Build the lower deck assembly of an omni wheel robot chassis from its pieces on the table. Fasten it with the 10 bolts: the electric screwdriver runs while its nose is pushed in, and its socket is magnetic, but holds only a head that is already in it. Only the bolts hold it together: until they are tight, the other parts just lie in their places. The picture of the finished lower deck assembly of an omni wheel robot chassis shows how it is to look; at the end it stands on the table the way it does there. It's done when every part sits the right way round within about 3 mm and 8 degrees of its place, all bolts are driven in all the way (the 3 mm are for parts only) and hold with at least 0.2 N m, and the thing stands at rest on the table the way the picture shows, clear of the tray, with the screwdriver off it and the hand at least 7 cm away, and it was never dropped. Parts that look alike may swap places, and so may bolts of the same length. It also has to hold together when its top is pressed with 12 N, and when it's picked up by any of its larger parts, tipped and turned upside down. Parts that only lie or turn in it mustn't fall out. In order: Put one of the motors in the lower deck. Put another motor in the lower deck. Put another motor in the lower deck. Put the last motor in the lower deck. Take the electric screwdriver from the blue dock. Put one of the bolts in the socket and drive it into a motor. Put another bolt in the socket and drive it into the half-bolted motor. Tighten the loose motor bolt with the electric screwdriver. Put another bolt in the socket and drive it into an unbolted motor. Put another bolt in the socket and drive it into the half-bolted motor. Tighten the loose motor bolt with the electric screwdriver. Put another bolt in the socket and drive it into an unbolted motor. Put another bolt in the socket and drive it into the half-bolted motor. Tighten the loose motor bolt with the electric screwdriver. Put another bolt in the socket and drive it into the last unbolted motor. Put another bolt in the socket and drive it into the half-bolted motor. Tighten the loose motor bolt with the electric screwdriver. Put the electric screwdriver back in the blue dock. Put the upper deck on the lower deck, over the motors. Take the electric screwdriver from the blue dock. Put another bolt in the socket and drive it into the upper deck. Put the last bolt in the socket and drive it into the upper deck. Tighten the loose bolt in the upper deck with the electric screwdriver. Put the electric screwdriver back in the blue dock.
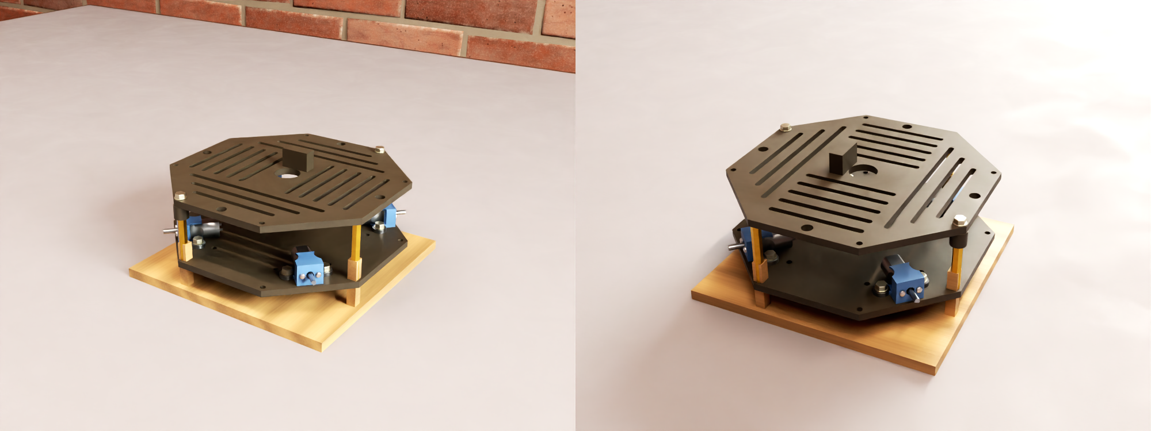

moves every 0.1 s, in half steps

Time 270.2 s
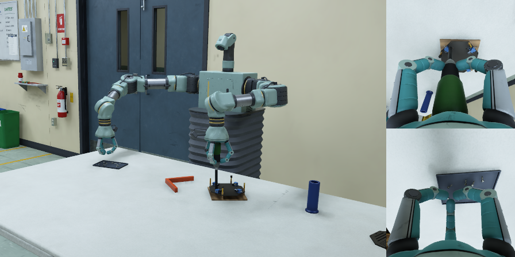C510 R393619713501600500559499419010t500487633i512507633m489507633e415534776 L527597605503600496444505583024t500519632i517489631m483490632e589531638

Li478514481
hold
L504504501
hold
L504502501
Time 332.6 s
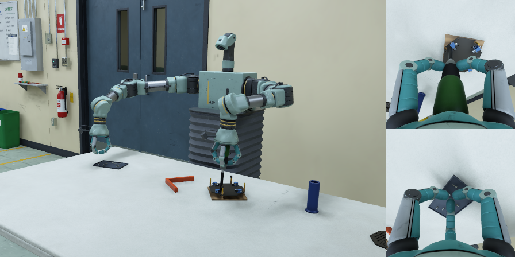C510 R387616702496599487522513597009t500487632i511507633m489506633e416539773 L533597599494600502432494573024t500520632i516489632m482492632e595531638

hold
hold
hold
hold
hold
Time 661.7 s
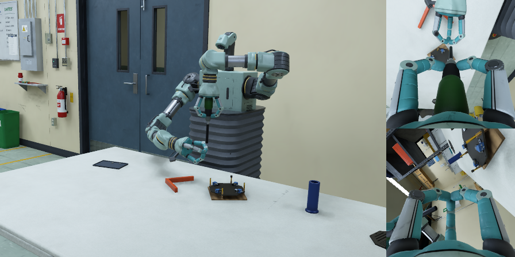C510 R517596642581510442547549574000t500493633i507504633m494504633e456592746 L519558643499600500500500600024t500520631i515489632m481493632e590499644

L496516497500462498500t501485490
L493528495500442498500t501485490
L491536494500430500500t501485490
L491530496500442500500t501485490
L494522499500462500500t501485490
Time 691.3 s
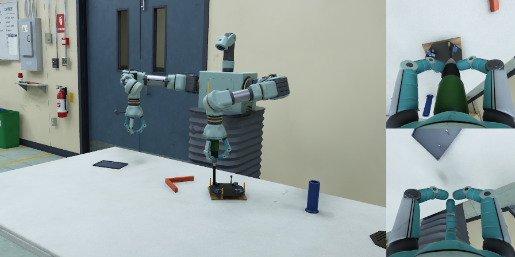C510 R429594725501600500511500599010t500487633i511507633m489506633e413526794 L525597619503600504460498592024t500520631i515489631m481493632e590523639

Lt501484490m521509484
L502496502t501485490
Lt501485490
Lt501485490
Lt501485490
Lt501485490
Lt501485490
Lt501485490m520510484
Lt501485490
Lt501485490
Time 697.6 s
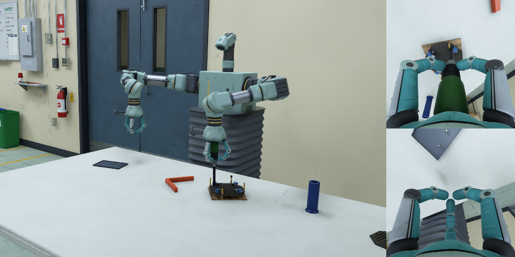C510 R429594725501600500511500599010t500487633i511507633m489506633e413526794 L525598619503600503460498592024t500520631i515490631m482489632e589524639

Li478513482
Li481515483
Li483516483m528510479
L506518503i481514481m526512480
Lt500484489
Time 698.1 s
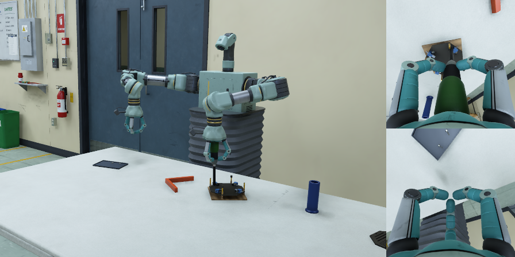C510 R429594725501600500511500599010t500487633i511507633m489506633e413526794 L525598619503600503460498592024t500520631i513489631m481491632e589524639

hold
hold
Li481514482
hold
hold
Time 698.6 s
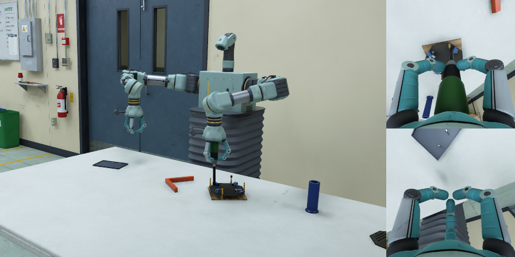C510 R429594725501600500511500599010t500487633i511507633m489506633e413526794 L525598619503600503460498592024t500520631i513489631m480491632e589524639

Lm525512481
hold
Lt500484490
hold
hold
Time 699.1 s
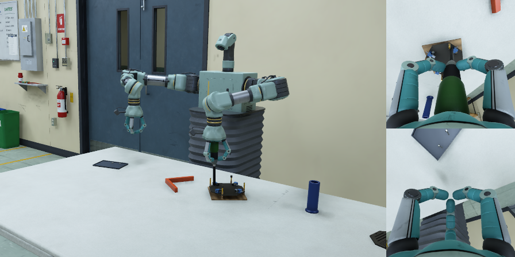C510 R429594725501600500511500599010t500487633i511507633m489506633e413526794 L525598619503600503460498592024t500520631i513489631m480491632e589524639

hold
Li482514482
hold
hold
L506514503
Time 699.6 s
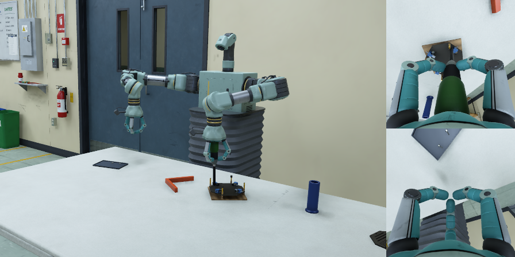C510 R429594725501600500511500599010t500487633i511507633m489506633e413526794 L525598619503600503460498592024t500520631i513489631m480491632e589524639

L508510503
L508504503
L508500501
L506496503
L506494503
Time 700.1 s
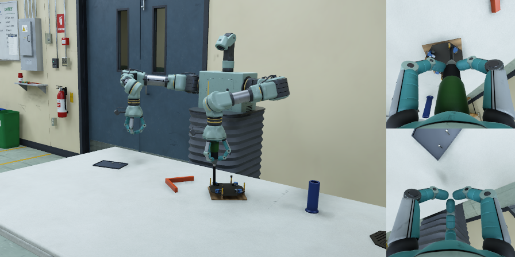C510 R429594725501600500511500599010t500487633i511507633m489506633e413526794 L525598619503600503460498592024t500520631i514489631m481491632e590524639

hold
Lt500485490
Lm524512482
hold
Li481513483
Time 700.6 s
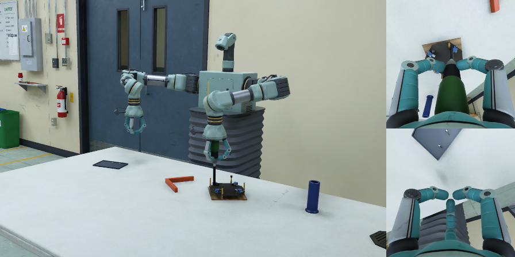C510 R429594725501600500511500599010t500487633i511507633m489506633e413526794 L525597619503600503460498592024t500520631i514489631m481491632e590524639

hold
hold
hold
hold
hold
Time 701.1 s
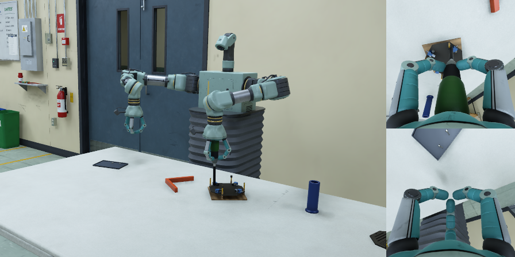C510 R429594725501600500511500599010t500487633i511507633m489506633e413526794 L525597619503600503460498592024t500520631i514489632m481491632e590524639

hold
hold
hold
hold
Lm523513482
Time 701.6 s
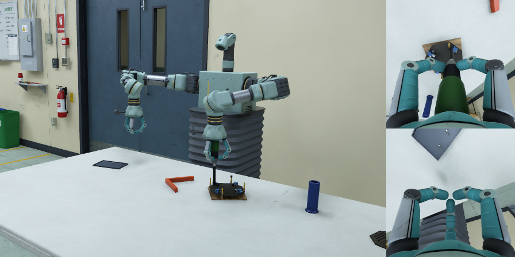C510 R429594725501600500511500599010t500487633i511507633m489506633e413526794 L525597619503600503460498592024t500520631i514489632m481491632e590524639

hold
hold
Li481512483
hold
hold
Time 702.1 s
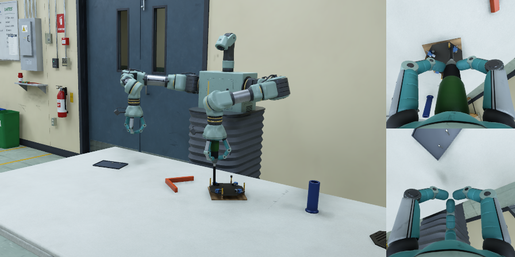C510 R429594725501600500511500599010t500487633i511507633m489506633e413526794 L525597619503600503460498592024t500520631i514489631m481491632e590524639

hold
hold
hold
hold
hold
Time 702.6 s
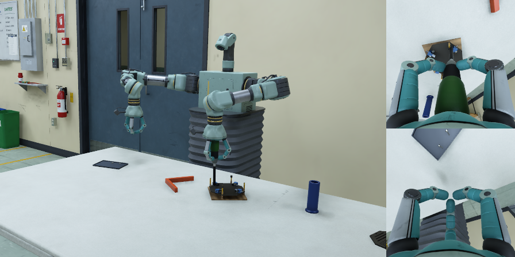C510 R429594725501600500511500599010t500487633i511507633m489506633e413526794 L525597619503600503461498592024t500520631i514489631m481491632e590524639

hold
hold
hold
hold
hold
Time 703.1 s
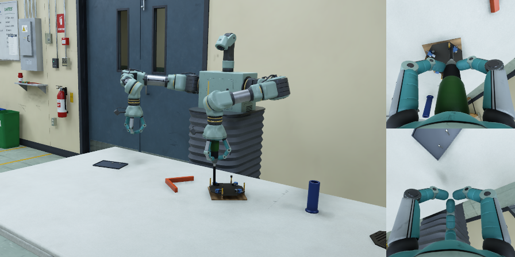C510 R429594725501600500511500599010t500487633i511507633m489506633e413526794 L525597619503600503461498592024t500520631i514489631m481491632e590524639

hold
hold
hold
hold
hold
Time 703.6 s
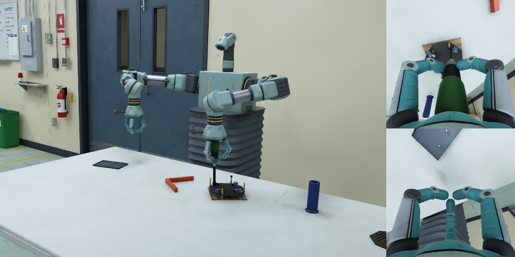C510 R429594725501600500511500599010t500487633i511507633m489506633e413526794 L525597619503600503460498592024t500520631i514489631m481491632e590524639

hold
hold
hold
hold
hold
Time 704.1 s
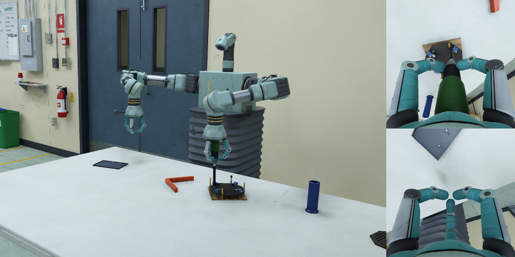C510 R429594725501600500511500599010t500487633i511507633m489506633e413526794 L525597619503600503461498592024t500520631i514489631m481491632e590524639

hold
hold
hold
hold
hold
